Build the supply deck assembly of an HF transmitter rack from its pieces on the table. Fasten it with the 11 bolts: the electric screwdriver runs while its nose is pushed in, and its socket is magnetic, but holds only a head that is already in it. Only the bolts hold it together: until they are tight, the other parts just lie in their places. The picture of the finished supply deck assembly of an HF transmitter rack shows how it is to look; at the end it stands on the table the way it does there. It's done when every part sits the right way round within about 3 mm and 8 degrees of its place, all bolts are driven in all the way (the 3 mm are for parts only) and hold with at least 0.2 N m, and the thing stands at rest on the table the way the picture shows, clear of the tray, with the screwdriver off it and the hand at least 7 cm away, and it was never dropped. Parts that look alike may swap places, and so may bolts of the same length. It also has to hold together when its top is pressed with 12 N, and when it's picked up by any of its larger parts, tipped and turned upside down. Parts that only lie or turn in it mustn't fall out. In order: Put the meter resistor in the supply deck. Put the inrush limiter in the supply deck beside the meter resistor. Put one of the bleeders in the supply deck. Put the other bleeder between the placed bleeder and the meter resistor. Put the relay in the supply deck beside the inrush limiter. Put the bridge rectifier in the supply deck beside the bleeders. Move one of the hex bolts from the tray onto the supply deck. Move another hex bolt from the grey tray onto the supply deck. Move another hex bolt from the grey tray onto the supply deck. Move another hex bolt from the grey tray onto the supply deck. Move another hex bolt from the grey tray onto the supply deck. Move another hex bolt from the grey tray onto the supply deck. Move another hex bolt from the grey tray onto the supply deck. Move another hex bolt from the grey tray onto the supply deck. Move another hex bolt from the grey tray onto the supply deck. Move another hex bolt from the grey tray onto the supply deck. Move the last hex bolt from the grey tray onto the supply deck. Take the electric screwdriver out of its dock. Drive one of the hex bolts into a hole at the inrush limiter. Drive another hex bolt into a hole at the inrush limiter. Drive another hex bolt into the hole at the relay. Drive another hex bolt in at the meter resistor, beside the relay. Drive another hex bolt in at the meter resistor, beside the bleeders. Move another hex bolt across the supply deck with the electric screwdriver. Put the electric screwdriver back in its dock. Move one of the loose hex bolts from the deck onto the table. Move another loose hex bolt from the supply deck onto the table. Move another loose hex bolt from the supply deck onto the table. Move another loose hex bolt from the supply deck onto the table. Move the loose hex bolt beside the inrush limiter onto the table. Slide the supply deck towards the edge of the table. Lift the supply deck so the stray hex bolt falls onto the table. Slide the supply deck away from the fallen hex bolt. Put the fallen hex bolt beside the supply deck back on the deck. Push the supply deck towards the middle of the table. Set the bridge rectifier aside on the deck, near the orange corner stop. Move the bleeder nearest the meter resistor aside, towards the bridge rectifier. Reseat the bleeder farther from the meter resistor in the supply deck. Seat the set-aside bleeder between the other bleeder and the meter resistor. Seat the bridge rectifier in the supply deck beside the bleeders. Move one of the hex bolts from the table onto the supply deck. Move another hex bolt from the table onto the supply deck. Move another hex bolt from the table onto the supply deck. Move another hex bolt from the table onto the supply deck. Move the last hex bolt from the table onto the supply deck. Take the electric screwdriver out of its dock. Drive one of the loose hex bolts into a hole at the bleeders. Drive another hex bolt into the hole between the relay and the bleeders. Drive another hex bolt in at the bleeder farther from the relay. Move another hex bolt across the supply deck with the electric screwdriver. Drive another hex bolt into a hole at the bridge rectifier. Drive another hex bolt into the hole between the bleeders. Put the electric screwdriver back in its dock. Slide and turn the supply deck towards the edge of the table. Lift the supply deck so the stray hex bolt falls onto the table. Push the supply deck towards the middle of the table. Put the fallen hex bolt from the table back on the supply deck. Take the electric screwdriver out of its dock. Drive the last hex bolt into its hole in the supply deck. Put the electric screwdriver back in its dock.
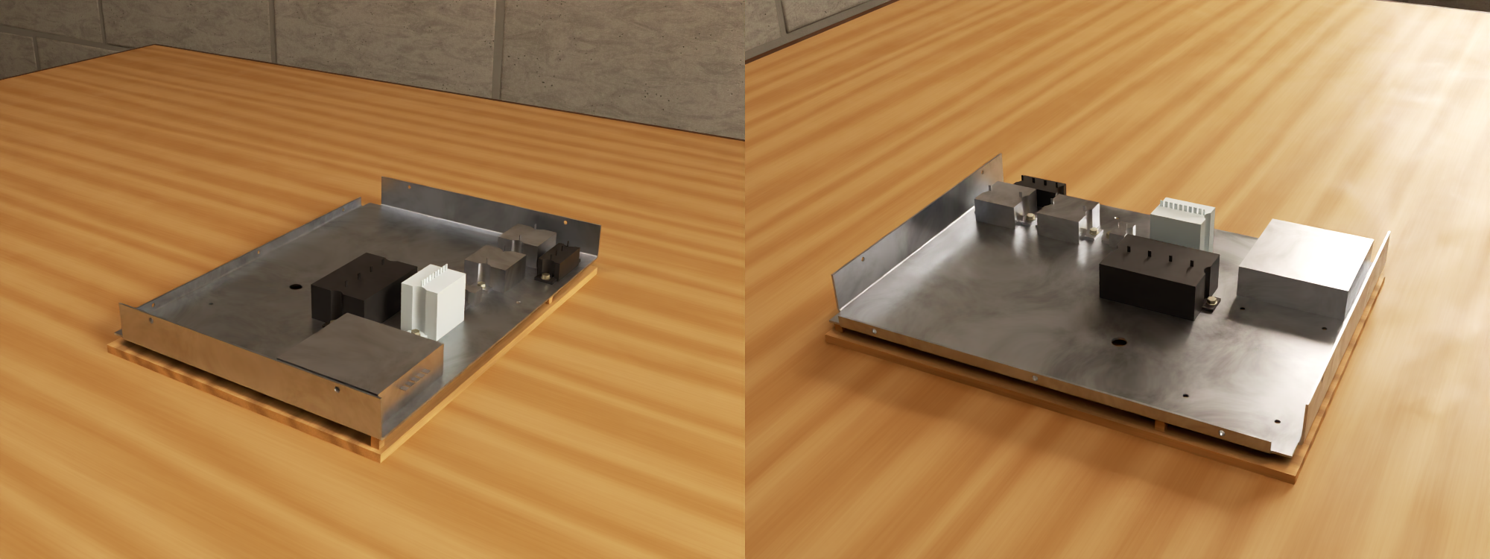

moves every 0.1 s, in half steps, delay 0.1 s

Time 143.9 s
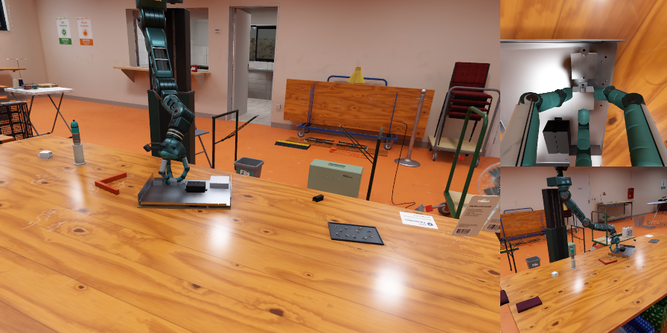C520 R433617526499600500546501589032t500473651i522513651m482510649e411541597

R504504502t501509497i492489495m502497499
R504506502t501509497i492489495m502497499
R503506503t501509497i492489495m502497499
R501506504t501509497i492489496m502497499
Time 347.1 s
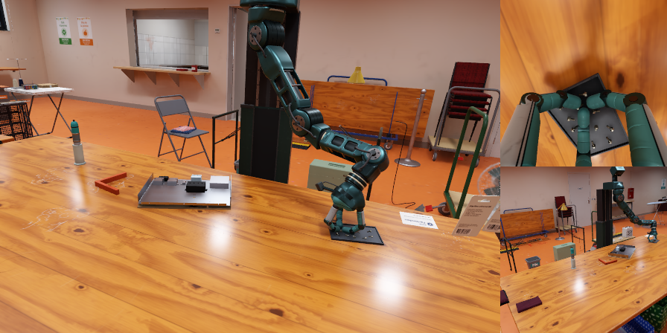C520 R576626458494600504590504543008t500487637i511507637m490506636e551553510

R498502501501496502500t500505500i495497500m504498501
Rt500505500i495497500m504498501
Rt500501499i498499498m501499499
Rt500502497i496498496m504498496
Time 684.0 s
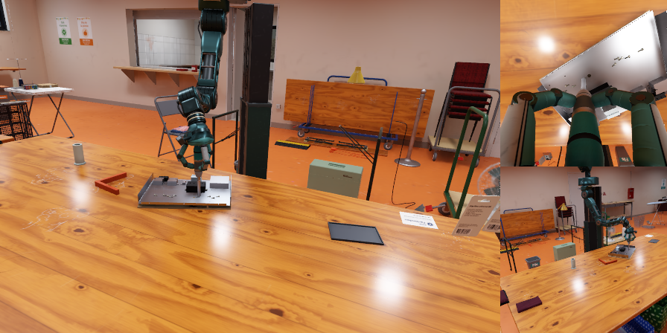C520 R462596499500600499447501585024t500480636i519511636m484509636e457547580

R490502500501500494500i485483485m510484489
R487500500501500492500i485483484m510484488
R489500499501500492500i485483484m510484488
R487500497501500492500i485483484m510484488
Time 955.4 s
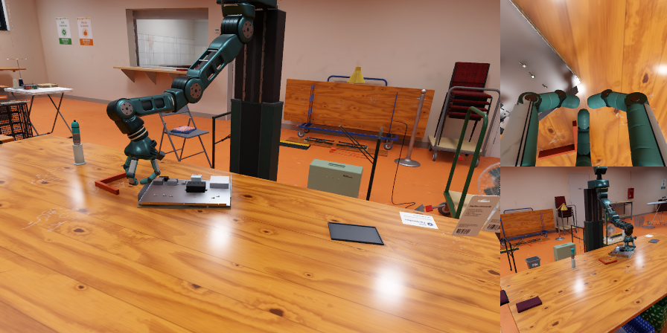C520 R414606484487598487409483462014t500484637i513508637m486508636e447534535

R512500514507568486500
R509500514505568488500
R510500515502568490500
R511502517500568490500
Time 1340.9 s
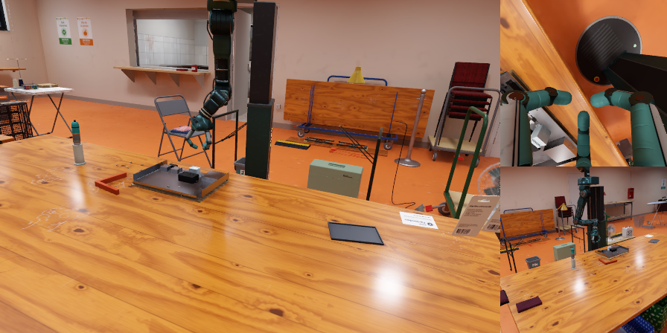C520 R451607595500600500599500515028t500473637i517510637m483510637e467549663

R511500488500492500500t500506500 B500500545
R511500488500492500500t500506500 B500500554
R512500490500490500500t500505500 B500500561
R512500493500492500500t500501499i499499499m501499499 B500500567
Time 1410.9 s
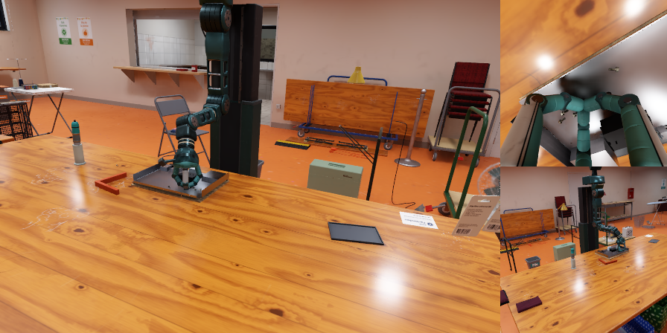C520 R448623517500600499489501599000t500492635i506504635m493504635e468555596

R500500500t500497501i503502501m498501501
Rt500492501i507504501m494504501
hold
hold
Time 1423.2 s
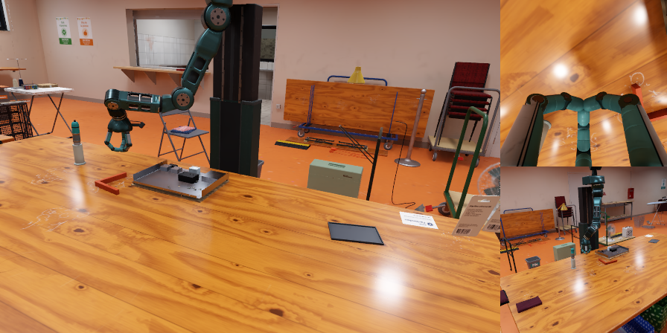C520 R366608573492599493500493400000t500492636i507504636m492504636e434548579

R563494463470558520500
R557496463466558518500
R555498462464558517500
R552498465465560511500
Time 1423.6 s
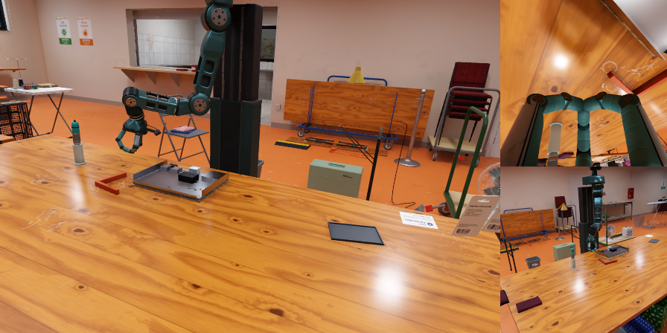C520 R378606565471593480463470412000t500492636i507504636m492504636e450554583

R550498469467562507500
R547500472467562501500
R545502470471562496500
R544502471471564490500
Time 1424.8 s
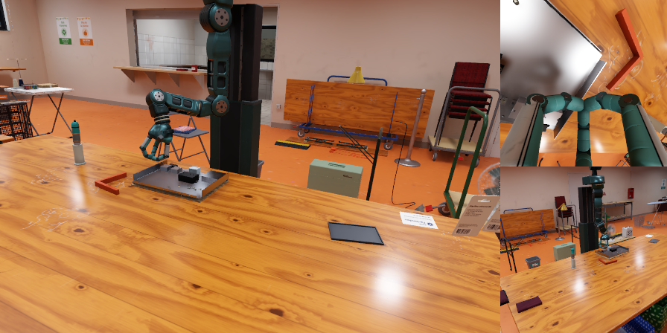C520 R409606545466594493412471536000t500492636i507504636m492504636e468555590

R554498458494566471500
R555500460495566475500m505497497
R556504461496566480500t500504498i495497497m506497496
R563506463496568485500t500504497i495497496
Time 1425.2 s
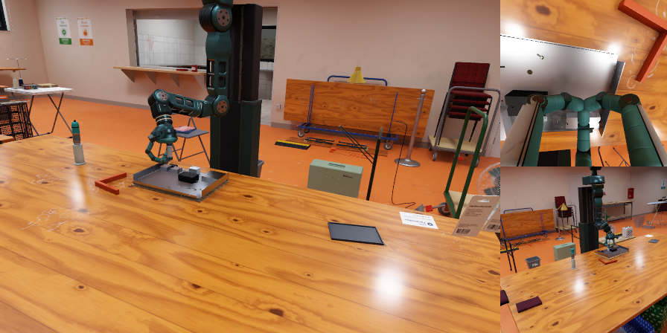C520 R420605536484599501434488575000t500492636i507504636m492504636e467555591

R567508465495570488500t500505497i494497496m507496495
R568514467494568489500t500503498i496498497m504498497
R567520465492564491500
R560524466492552494500
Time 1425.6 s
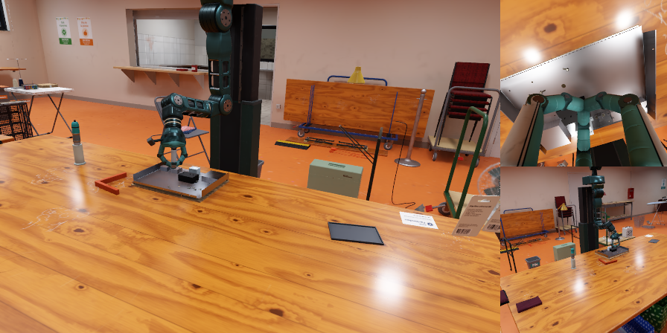C520 R434607528495600504477495597000t500493636i506504636m493504636e471555596

R551524471493540495500
R535520479495526497500
R519518489496514498500
R507512496
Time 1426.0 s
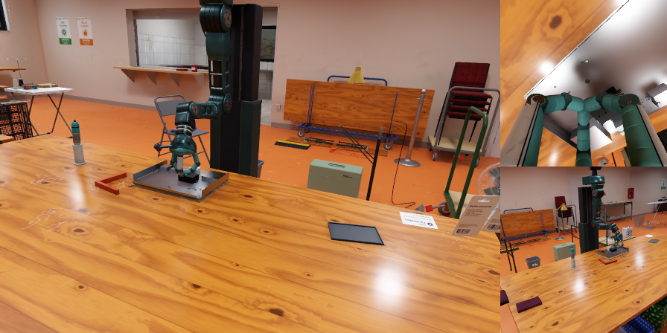C520 R445612522500600501507499600000t500493636i507504636m493504636e470554600

R503506500
hold
hold
hold
hold
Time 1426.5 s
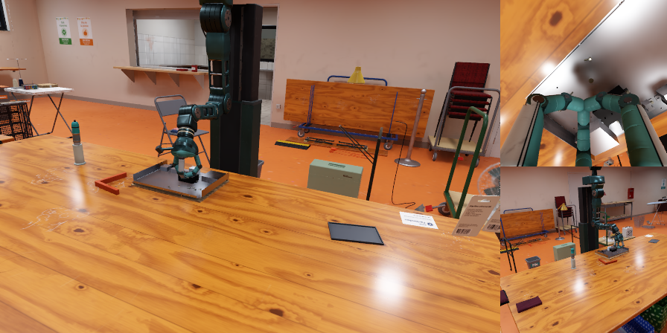C520 R446614521500600500510500600000t500493636i507504636m493504636e470554601

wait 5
R500502500
R500506500
R500512500
R499520498
R497526500
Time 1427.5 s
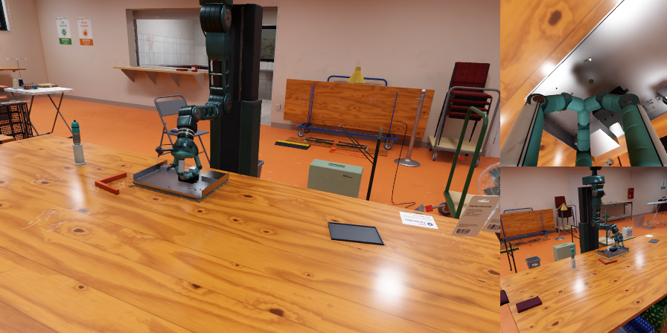C520 R446615521500600500510500600000t500493636i507504636m493504636e470554601

R497530500
R499530498
R500522500
R500512500
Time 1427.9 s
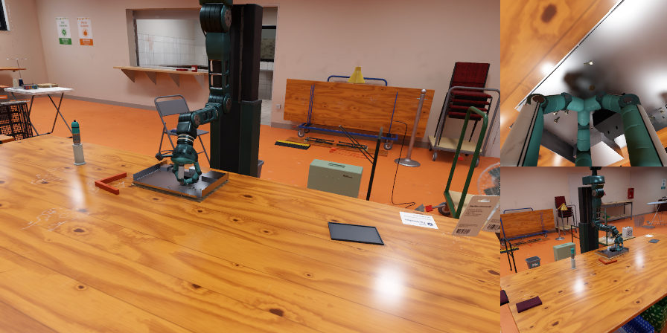C520 R446621521500600500510500600000t500493636i507504636m493504636e470554600

R500506500
Rt500502499i497498498m503498498
R501502502t500501499i499499499m501499499
Rt500499500i501500500m499500500
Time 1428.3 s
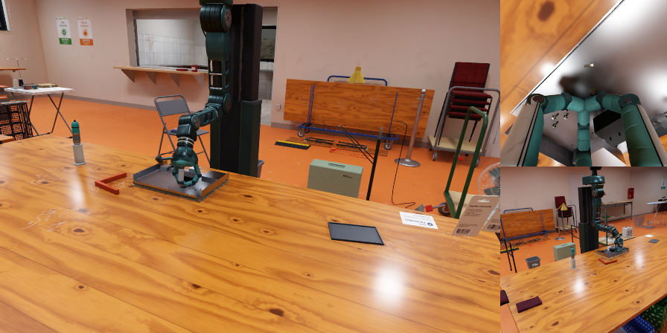C520 R446623521500600500510500600000t500493636i507504636m493504636e470554600

Rt500499500m499501500
Rt500495500i504502500m496503500
Rt500493500i506503500m494503500
hold
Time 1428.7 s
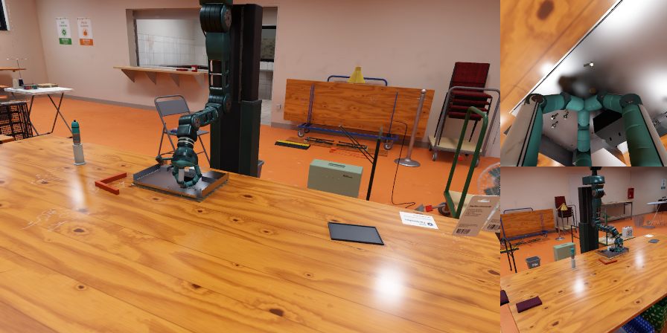C520 R446623521500600500509500600003t500490636i508505636m491505636e470554600

hold
hold
hold
hold
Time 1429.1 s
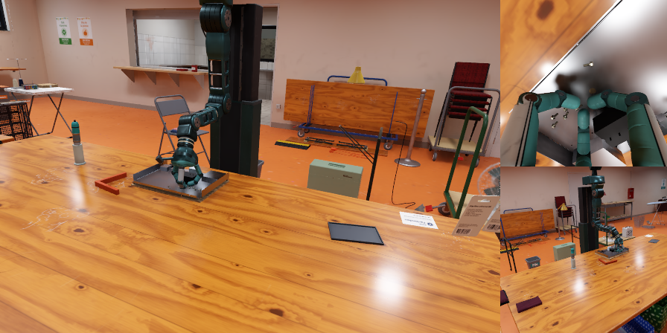C520 R446623521500600500509500600014t500485636i513508636m487508636e470554600

hold
hold
hold
hold
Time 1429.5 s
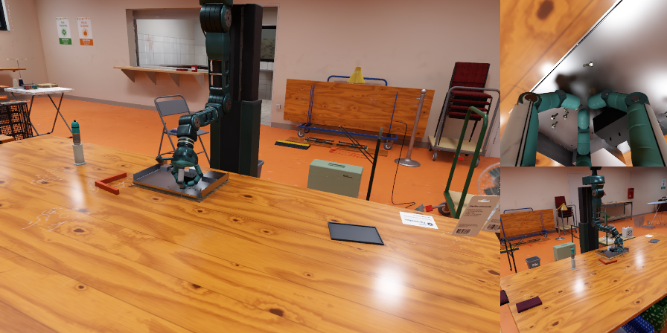C520 R446623521500600500509500600014t500485636i513508636m487508636e470554600

hold
R498496501
R498490501
R501480502
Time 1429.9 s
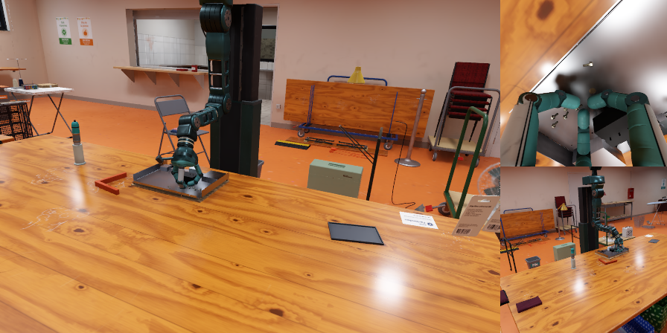C520 R446623521500600500509500600014t500485636i513508636m487508636e470554600

R503468503
R500452500
R496444498
R496444498
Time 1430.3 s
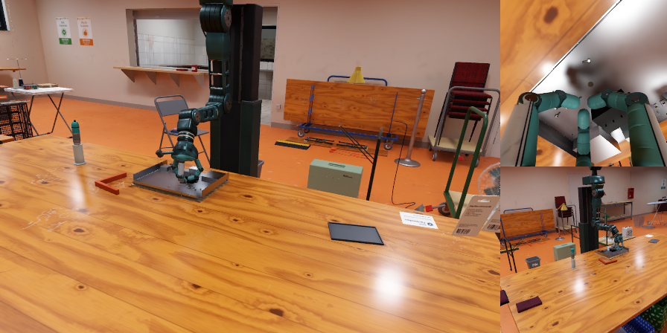C520 R446616522500600499509501600014t500485636i513508636m487508636e470554601

R499450498
R500462500
R500476503
hold
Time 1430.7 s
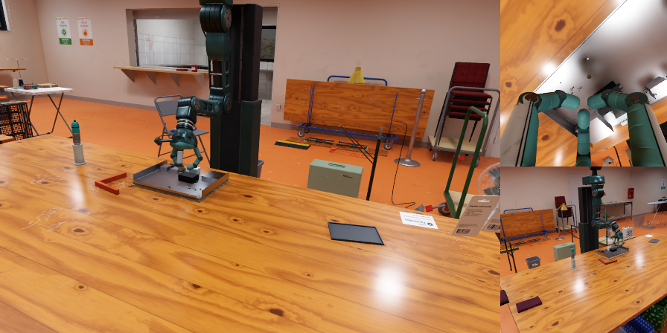C520 R445606521500600499509501600014t500485636i513508636m487508636e470554601

R500498500
hold
hold
hold
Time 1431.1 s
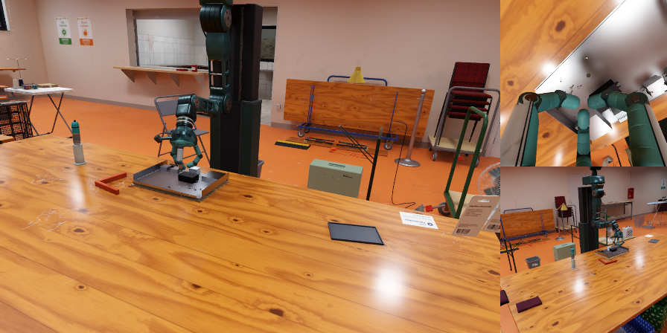C520 R445604522500600500510500600014t500485636i513508636m487508636e470554601

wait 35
R494498502500502500500
R487494506500504500500
R471488509500508500500t500494500i505503500m495503500
R451482512500512500500t500488500i510506500m490506500
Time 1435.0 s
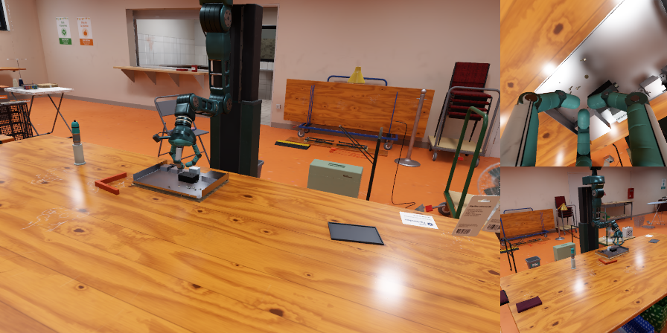C520 R443604522500600500512500599015t500484636i513508636m486508636e470554601

R430474516501514502500t500484502i514508501m486508501
R414468522501518502500t500485506i515509508m485509508
R403464524500520500500t500483515i514508514m486508514
R395462527500522500500i508505511m492505511
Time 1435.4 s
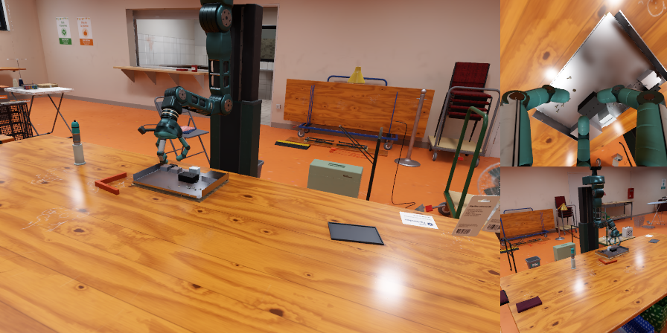C520 R428598526500600500523500597052t500466641i530517641m470517642e471555596

R395462530501522502500t500494507i505503507m495503507
R396462534501522502500t500497502
R399464535501522502500t500500499
R399466529501522502500t500500499
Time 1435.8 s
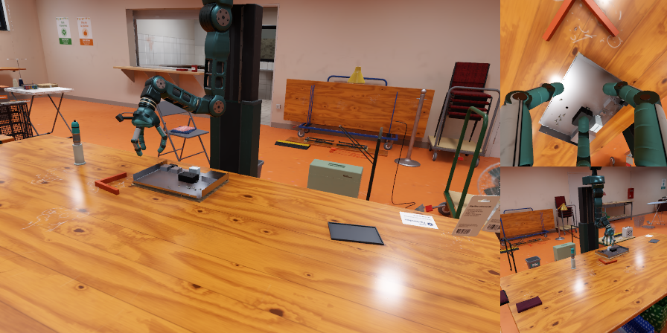C520 R406590533500600499538501592070t500456652i537521651m463522651e464555588

R402466527503522500500
R406466528503522500500
R406466528501522502500
R401466528501522502500
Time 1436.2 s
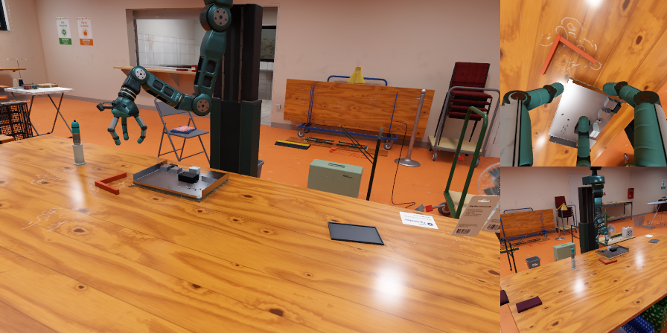C520 R386583539500600500553500585070t500456651i537521651m463522651e450553581

R398464528501522502500
R398462528501522502500
R400464526500522500500
R401466525500520500500
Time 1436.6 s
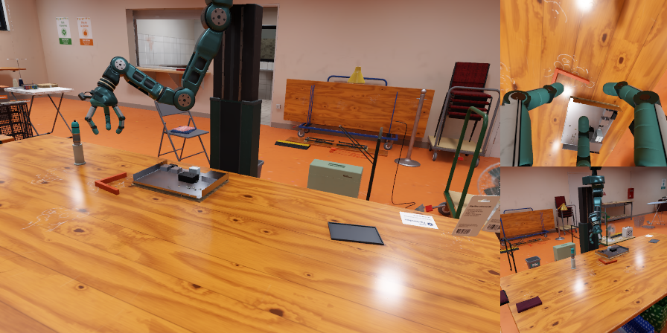C520 R364575545500600500566500575070t500456651i537521651m463522651e434548578

R402466527500520503500
R404466528500522503500
R409468529501520502500
R420472525501516502500
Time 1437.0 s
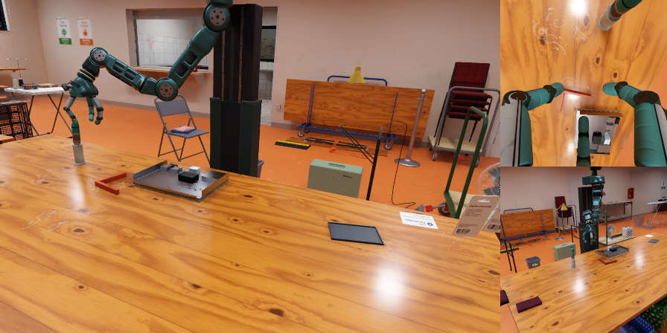C520 R344568551500600500577500564070t500456651i537521651m463522651e417539577

R439480517500514503500
R461486512500510503500
R480492507
R494496502
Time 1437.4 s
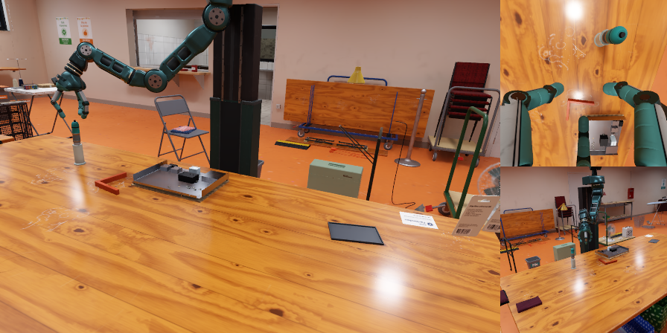C520 R332564555500600500582500557070t500456651i537521651m463522651e407531577

hold
R500500500500500500500
R500500500
hold
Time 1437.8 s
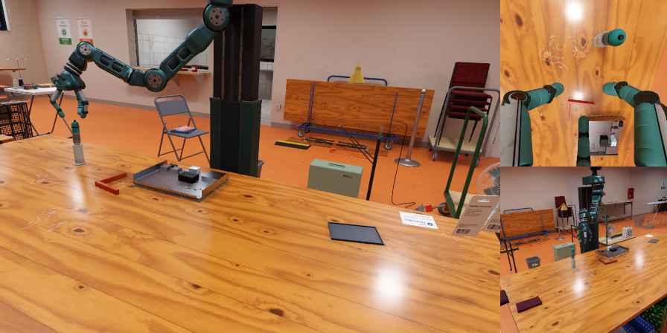C520 R332564555500600500582500557070t500456651i537521651m463522651e406530577

hold
hold
R501500502 B502500496
R496500514500504500500 B507500483
R485500536500508500500 B514500464
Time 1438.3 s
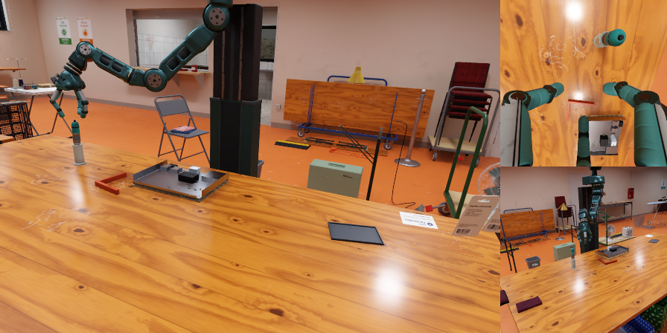C520 R331564555500600500582500557070t500456651i537521651m463522651e406530577

R477502560500512500500 B521499445
R478502573500514500500 B525498433
R485502567500514500500 B525498430
R495500541 B522498438
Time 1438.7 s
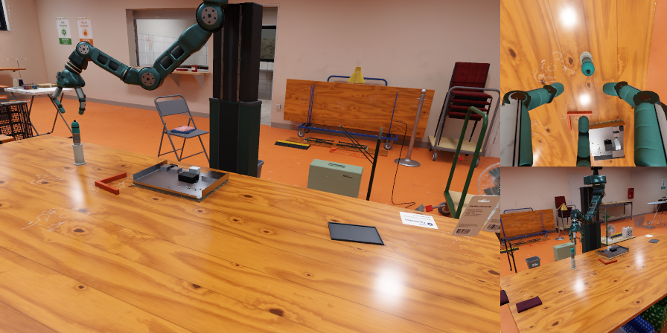C520 R321564577499600500592500540070t500456651i537521651m463522651e399529584

R501500502500500500500 B517499453
R504498461500492500500 B509499474
R504498429500486500500
R506498422501486502500
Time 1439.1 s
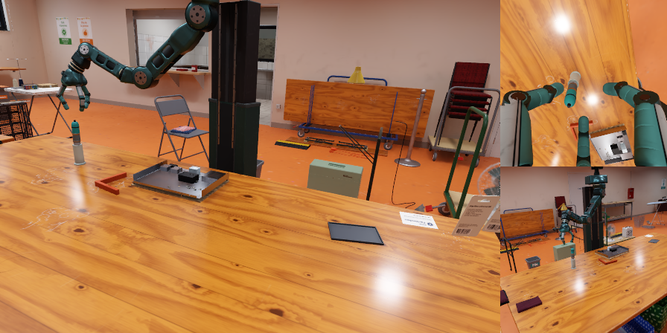C520 R314564593500600500596500527070t500456651i537521651m463522651e393529588

R507498437501488502500
R505500462500492500500
R499500483
hold
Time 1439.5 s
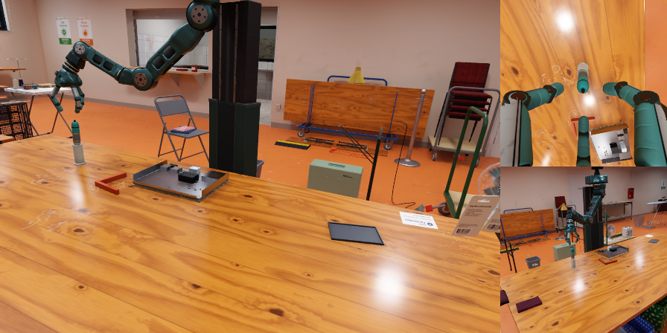C520 R315564580499600501594500535070t500456651i537521651m463522651e394530582

hold
hold
hold
R501500502
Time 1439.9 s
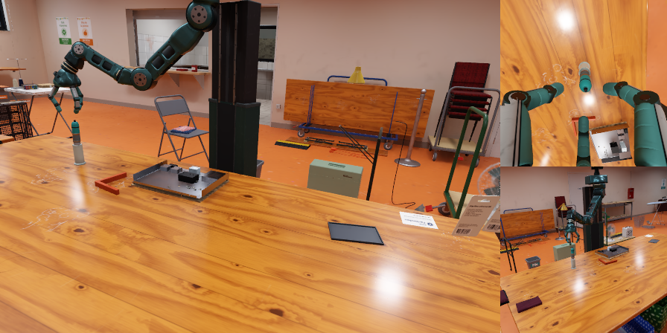C520 R315564579499600500594500535070t500456651i537521651m463522651e393530582

R500500500 B500500500
hold
R500500503
R501500507
hold
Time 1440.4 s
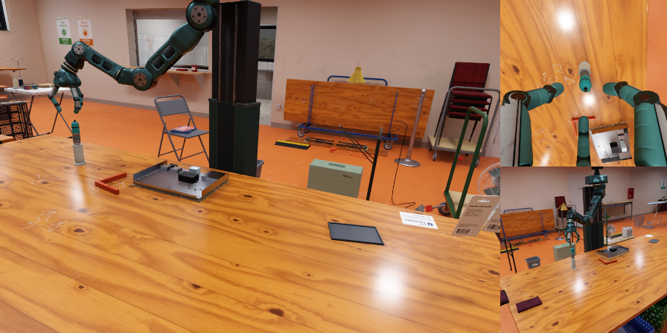C520 R315564579499600500594500535070t500456651i537521651m463522651e393530582

R500500503
hold
hold
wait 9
R502504499
